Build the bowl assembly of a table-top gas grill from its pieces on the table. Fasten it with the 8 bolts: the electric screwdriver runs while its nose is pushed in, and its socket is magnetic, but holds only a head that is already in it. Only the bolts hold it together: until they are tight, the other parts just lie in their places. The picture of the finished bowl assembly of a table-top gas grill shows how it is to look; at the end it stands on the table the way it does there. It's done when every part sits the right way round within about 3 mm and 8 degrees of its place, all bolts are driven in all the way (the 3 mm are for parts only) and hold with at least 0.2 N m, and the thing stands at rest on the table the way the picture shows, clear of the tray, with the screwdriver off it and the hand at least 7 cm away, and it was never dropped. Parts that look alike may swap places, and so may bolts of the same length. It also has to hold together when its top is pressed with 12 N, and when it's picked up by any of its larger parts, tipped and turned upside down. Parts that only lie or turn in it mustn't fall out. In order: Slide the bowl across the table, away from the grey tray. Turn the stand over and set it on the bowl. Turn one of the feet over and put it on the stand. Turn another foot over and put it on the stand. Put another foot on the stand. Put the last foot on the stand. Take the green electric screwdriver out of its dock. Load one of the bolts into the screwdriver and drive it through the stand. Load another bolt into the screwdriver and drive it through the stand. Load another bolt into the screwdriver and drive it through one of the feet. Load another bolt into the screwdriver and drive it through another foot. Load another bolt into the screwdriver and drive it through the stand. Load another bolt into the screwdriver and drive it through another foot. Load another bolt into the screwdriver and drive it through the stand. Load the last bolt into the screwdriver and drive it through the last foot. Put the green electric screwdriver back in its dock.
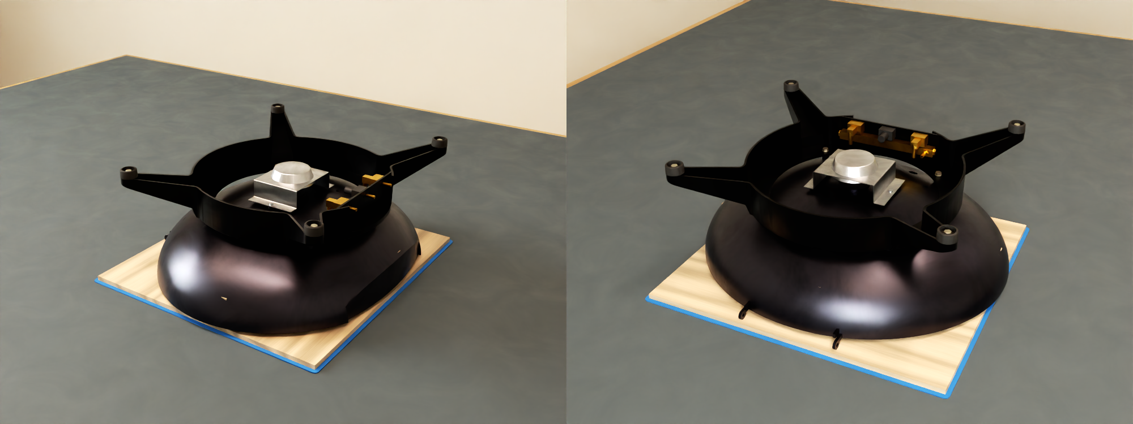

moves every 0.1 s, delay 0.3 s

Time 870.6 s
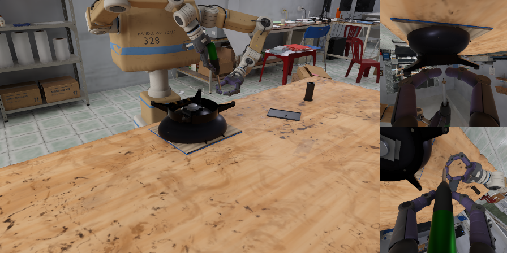C526 R522574540551585514536464586027t500478646i500521646e432508522 L533610552442538428578501438006t500511631i500489631e593549643

R478491466491488504500
R478492466491488504500
R477492465491488504500
R478493465491488504500
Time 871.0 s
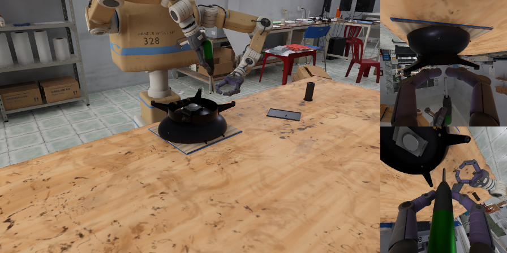C526 R515571528545589513524474594027t500478646i500521646e427503522 L533610552442538428578501438006t500511631i500489631e593549643

R477492465491488504500
R477493467491488504500
R477494468491489504500
R480499472492490503500
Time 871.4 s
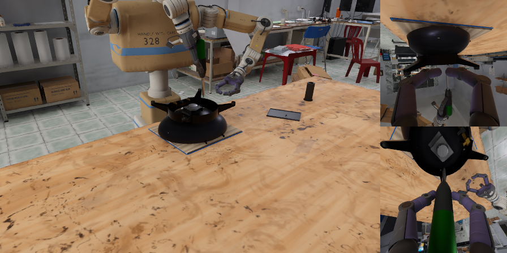C526 R506569513538592509508487599027t500478646i500521646e424499523 L533610552442538428578501438006t500511631i500489631e593549644

R485505480494492502500
R489511487496495502500
R493514494498498501500
R496513498
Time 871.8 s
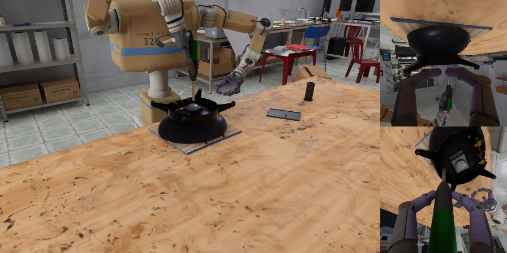C526 R498569501532595504493498600027t500478646i500521646e423496524 L533610552442538428578501438006t500511631i500489631e593549644

R498510500
R498505501
hold
hold
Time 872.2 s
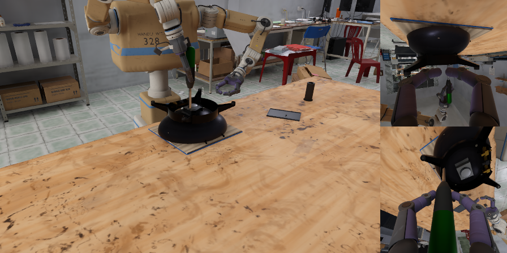C526 R496575498531595503490500599027t500478646i500521646e422499522 L533610552442538428578501438006t500511631i500489631e593549644

hold
hold
hold
hold
hold
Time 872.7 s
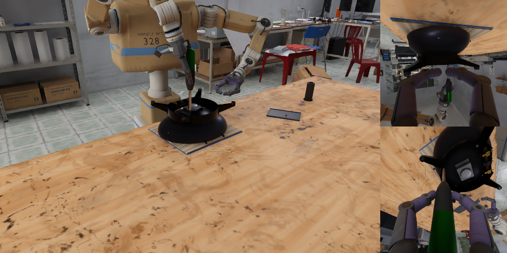C526 R496576498531595503490500599027t500478646i500521646e422499521 L533610552442538428578501438006t500511631i500489631e593549644

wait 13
R499498501
R499501500
R499505501
R499509501
R499512501
R499512501
R498511501
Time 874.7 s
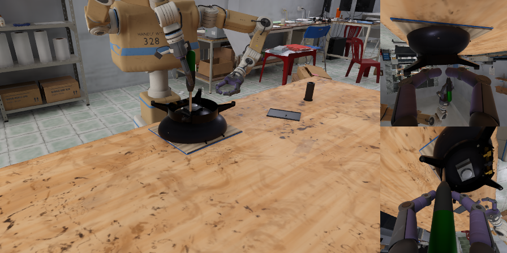C526 R496577498531595503490500599027t500478646i500521646e423500521 L533610552442538428578501438006t500511631i500489631e593549644

R498508501
R499505501
R499502501
hold
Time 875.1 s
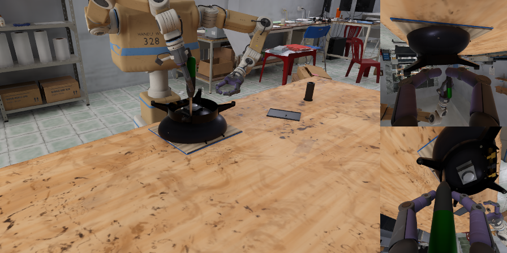C526 R496583498531595503490500599027t500478646i500521646e423503520 L533610552442538428578501438006t500511631i500489631e593549644

R498499501
hold
hold
hold
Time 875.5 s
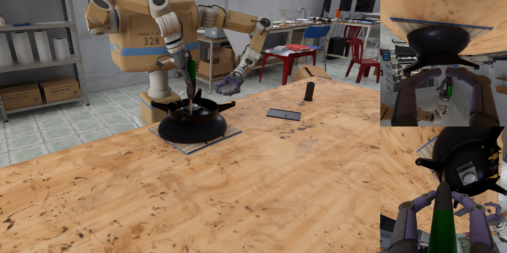C526 R496585498531595503490500599027t500478646i500521646e423505519 L533610552442538428578501438006t500511631i500489631e593549644

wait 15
Re503498502
hold
R497498500
R497500500
R497501500
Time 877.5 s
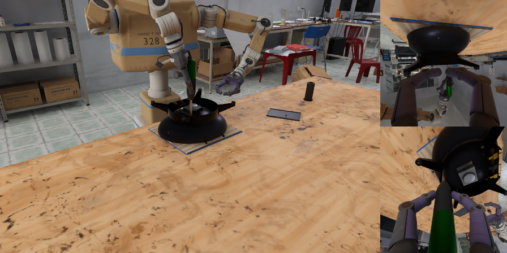C526 R496585498531595503490500599027t500478646i500521646e423504519 L533610552442538428578501438006t500511631i500489631e593549644

R498501501
hold
hold
hold
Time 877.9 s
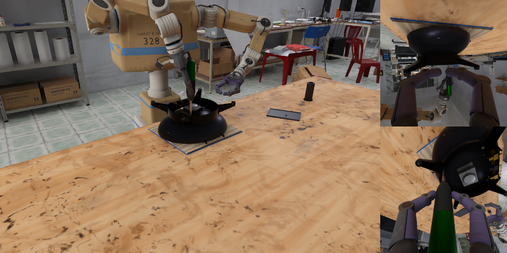C526 R496586498531595503490500599027t500478646i500521646e423504519 L533610552442538428578501438006t500511631i500489631e593549643

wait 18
R499498501
R499496501
R499495501
hold
R499497501
R499499502
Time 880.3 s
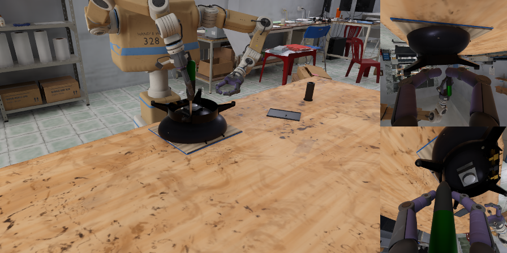C526 R496586498531595503490500599027t500478646i500521646e423504519 L533610552442538428578501438006t500511631i500489631e593549643

R498500502
R498500501
R498500500
hold
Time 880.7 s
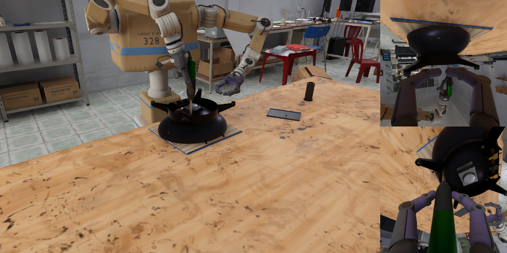C526 R496586498531595503490500599027t500478646i500521646e423504519 L533610552442538428578501438006t500511631i500489631e593549643

R498499501
hold
hold
hold
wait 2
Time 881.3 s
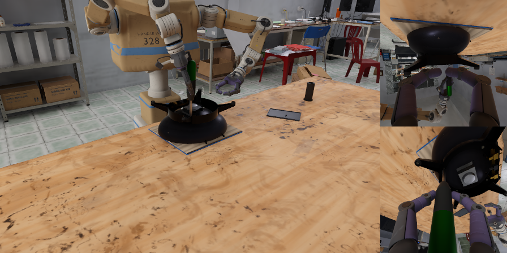C526 R496586498531595503490500599027t500478646i500521646e423504519 L533610552442538428578501438006t500511631i500489631e593549643

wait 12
R498497501
R499495500
R499495500
R498496500
R498498501
R498499500
R498501501
hold
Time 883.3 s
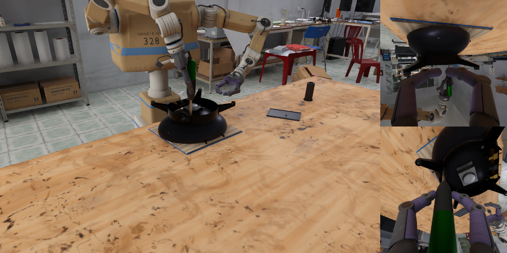C526 R496586498531595503490500599027t500478646i500521646e423504519 L533610552442538428578501438006t500511631i500489631e593549643

R498500501
hold
hold
hold
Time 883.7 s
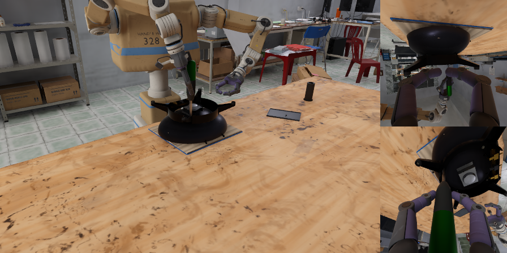C526 R496586498531595503490500599027t500478646i500521646e423504519 L533610552442538428578501438006t500511631i500489631e593549644

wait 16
R498498501
R498496501
R499495501
hold
hold
R499499501
R499500501
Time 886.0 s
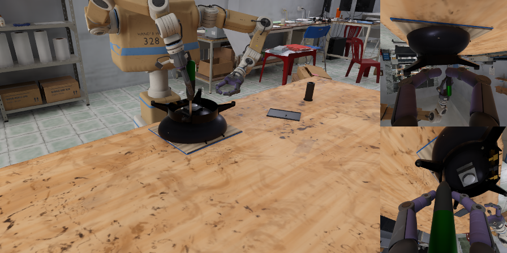C526 R496586498531595503490500599027t500478646i500521646e423504519 L533610552442538428578501438006t500511631i500489631e593549643

R499500501
R498499501
hold
hold
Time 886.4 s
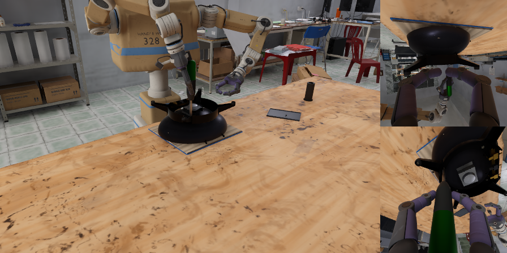C526 R496586498531595503490500599027t500478646i500521646e423504519 L533610552442538428578501438006t500511631i500489631e593549644

R498498501
hold
hold
hold
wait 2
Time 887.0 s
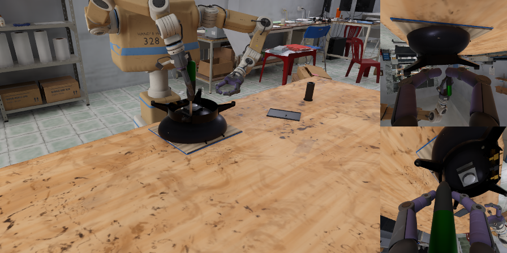C526 R496586498531595503490500599027t500478646i500521646e423505519 L533610552442538428578501438006t500511631i500489631e593549644

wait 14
R498499500
R499499500
R499500500
hold
R498500501
hold
R498499501
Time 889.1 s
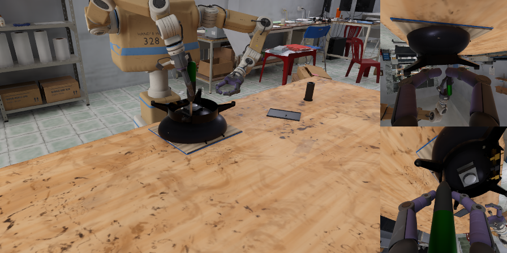C526 R497587498531595503490500599027t500478646i500521646e424505519 L533610552442538428578501438006t500511631i500489631e593549643

hold
hold
hold
hold
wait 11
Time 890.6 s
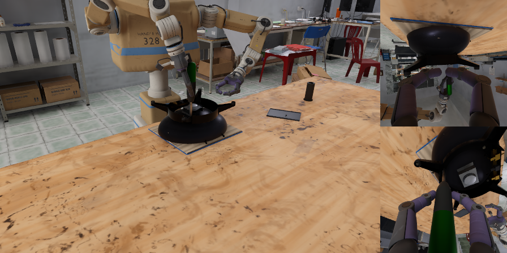C526 R496588498531595503490500599027t500478646i500521646e424505519 L533610552442538428578501438006t500511631i500489631e593549643

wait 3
R498500501
R498501501
R498502501
R498502501
R498502501
R498502501
hold
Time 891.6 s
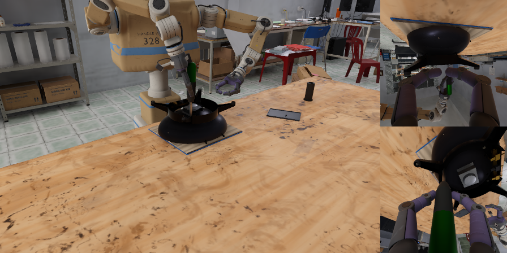C526 R496588498531595503490501599027t500478645i500521646e423506519 L533610552442538428578501438006t500511631i500489631e593549643

R498502500
hold
R498502501
hold
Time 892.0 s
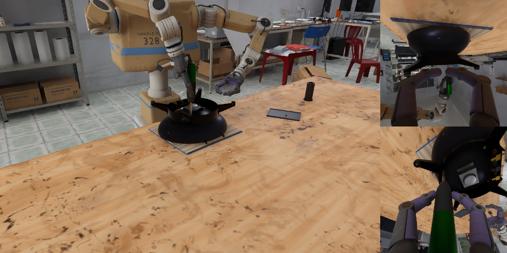C526 R496588498531595503490501599027t500479645i500521646e423506518 L533610552442538428578501438006t500511631i500489631e593549643

R498503501
R498503501t500527488
hold
hold
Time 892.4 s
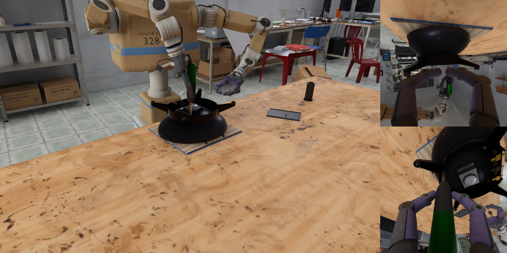C526 R496588498531595503490501599027t500479645i500521646e423506518 L533610552442538428578501438006t500511631i500489631e593549643

R498503501
hold
hold
R497503501
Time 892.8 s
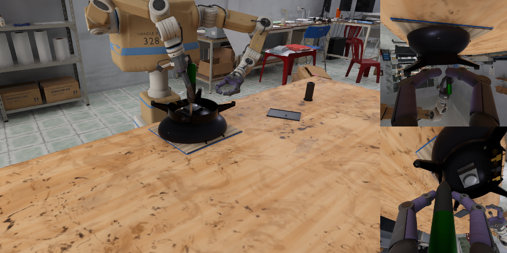C526 R496589498531595503490501599027t500478645i500521646e423506518 L533610552442538428578501438006t500511631i500489631e593549643

hold
hold
hold
hold
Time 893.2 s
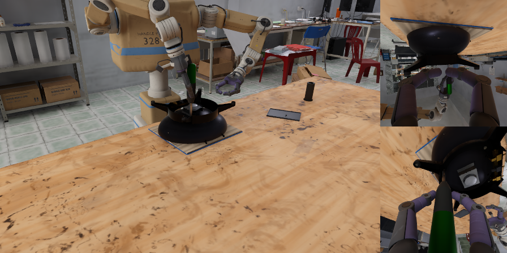C526 R496589498531595503490501599027t500478645i500521646e423506518 L533610552442538428578501438006t500511631i500489631e593549643

hold
hold
R498503501
hold
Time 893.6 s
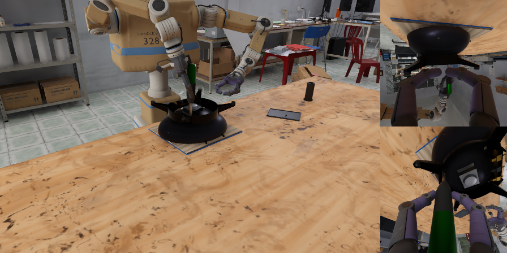C526 R496589498531595503490501599027t500478645i500521646e423506518 L533610552442538428578501438006t500511631i500489631e593549643

R499503502
hold
hold
hold
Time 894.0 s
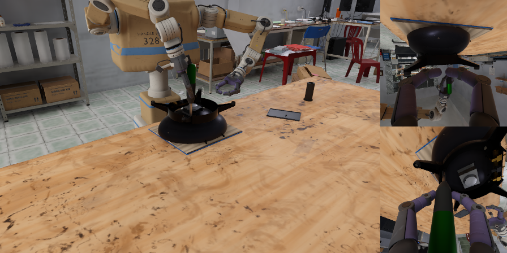C526 R496589498531595503490501599027t500478645i500521646e423506518 L533610552442538428578501438006t500511631i500489631e593549643

hold
hold
hold
hold
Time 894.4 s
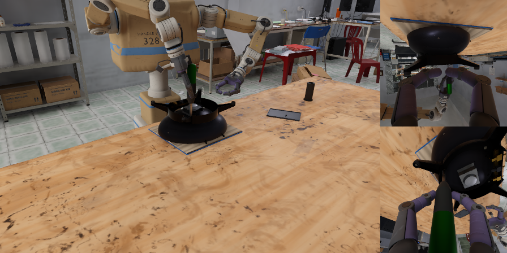C526 R497589498531595502490501599027t500478645i500521646e424506518 L533610552442538428578501438006t500511631i500489631e593549643

hold
hold
R498502501
hold
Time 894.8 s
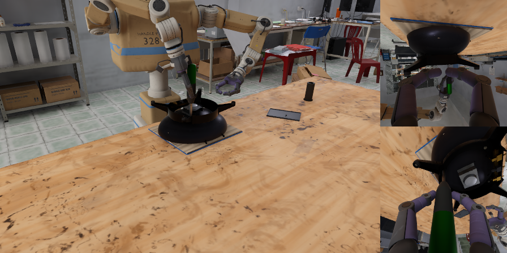C526 R497589498531595502490501599027t500478645i500521646e424506518 L533610552442538428578501438006t500511631i500489631e593549643

hold
hold
hold
hold
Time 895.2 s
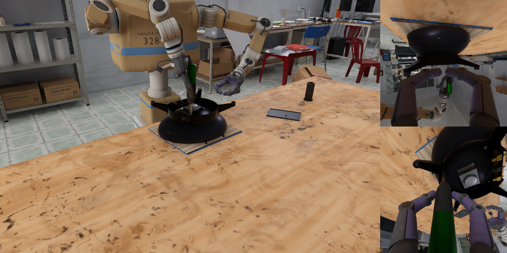C526 R497589498531595502490501599027t500478645i500521646e424506518 L533610552442538428578501438006t500511631i500489631e593549643

hold
hold
R498502501500500500500
hold
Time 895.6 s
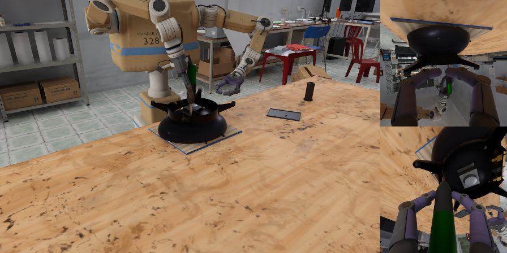C526 R497589498531595503490501599027t500478646i500521646e424506518 L533610552442538428578501438006t500511631i500489631e593549643

hold
hold
hold
hold
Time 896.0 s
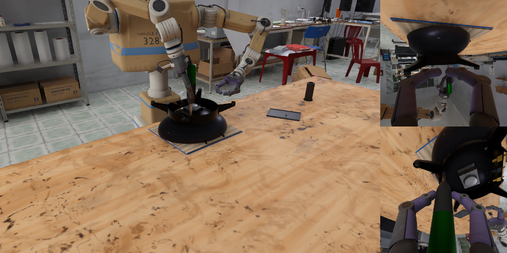C526 R496589498531595502489501599027t500478646i500521646e423506518 L533610552442538428578501438006t500511631i500489631e593549643

hold
hold
hold
hold
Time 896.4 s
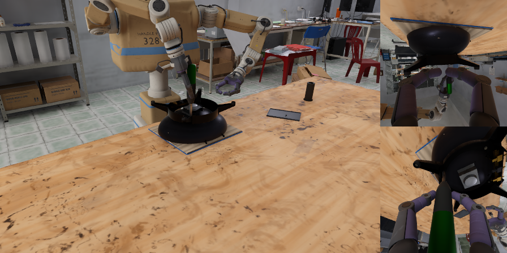C526 R496589498531595502490501599027t500478646i500521646e423506518 L533610552442538428578501438006t500511631i500489631e593549643

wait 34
R498501502
R498500502
R498499501
R498498501
R498495501
R498488501t500528487
R499478501
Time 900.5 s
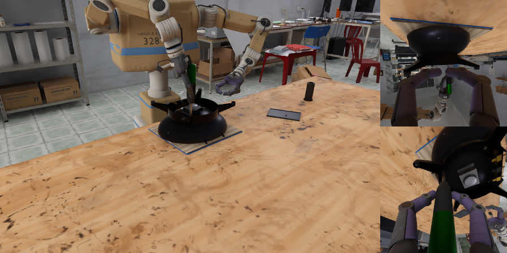C526 R496589498531595502490501599027t500478646i500521646e423506518 L533610552442538428578501438006t500511631i500489631e593549643

R499466501
R498460502
R499457501
R499460501
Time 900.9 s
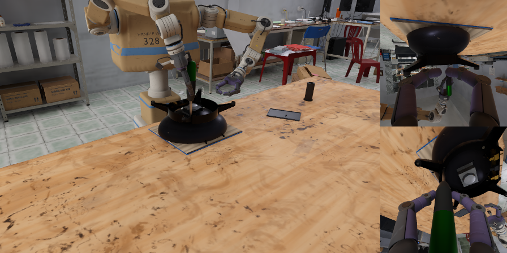C526 R496585498531595503490501599027t500478646i500521646e423504519 L533610552442538428578501438006t500511631i500489631e593549644

R499472501
R498481501
R498491500
hold
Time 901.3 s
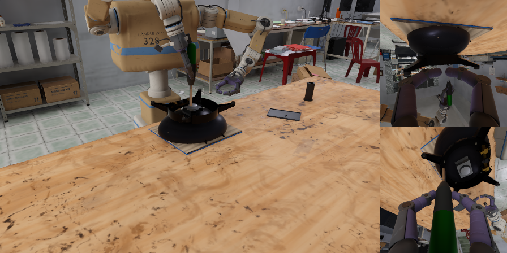C526 R496571498531595502490501599027t500478646i500521646e423496523 L533610552442538428578501438006t500511631i500489631e593549644

R498498501
hold
hold
B500500499
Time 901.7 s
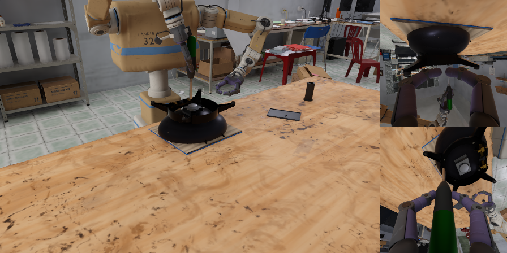C526 R496565498531595503490501599027t500478646i500521646e423494525 L533610552442538428578501438006t500511631i500489631e593549643

B499503490
B498508473
B497513456
B497515447
B497514448
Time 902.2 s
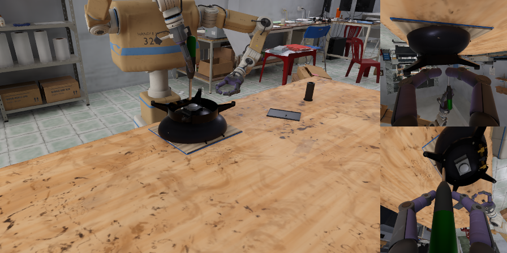C526 R496565498531595502490501600027t500478646i500521646e423494526 L532610552441538428578501437006t500511631i500489631e593549642

B497511460
L498499500 B498506479
hold
hold
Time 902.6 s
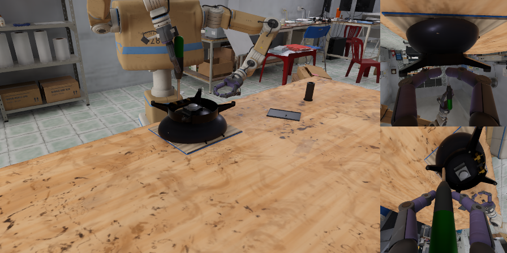C526 R484565497531595498504501600027t500478646i500521646e415494534 L527610546432538437568501427006t500511631i500489631e600549627

hold
hold
hold
hold
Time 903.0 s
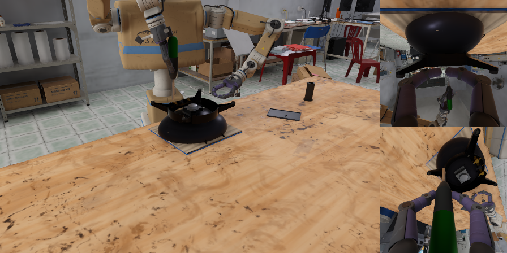C526 R480565497531595497508501600027t500478646i500521646e413494537 L526610544430538439566501425006t500511631i500489631e602549623

hold
hold
hold
hold
Ri500461479
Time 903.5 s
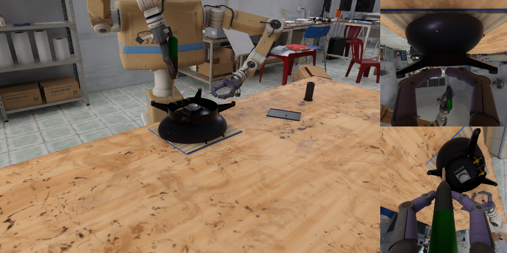C526 R481565497531595497508501600027t500478646i500521646e413494537 L526610544430538439566501425006t500511631i500489631e602549623

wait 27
L499498501
R501497505500501499500 L501494501503499501500
R504497510500502499500 L503490500507497502500
R508496517501505498500 L506484500514495504500
R512495523502507498500 L510479499519493505500
R516494530502509497500 L514477499525490507500
